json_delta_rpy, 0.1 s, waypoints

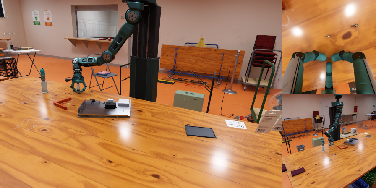R 300 -360 5, 0 0 -100, -70 -72 0, 16, tips 0 -16 137, 13 8 136, -15 9 137. Base. Camera 1225 714 494, -83 -45 -34, -49 87 5

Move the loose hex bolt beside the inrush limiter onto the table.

{"arm": {"position": {"x": 0.6, "y": -0.4, "z": 36.1}, "grip": 0.10, "thumb": {"thumb_x": 0.0, "thumb_y": -0.7, "thumb_z": -0.4}, "index": {"index_x": -0.1, "index_y": 0.5, "index_z": 0.1}, "middle": {"middle_x": 1.1, "middle_y": -0.1, "middle_z": -0.2}}}
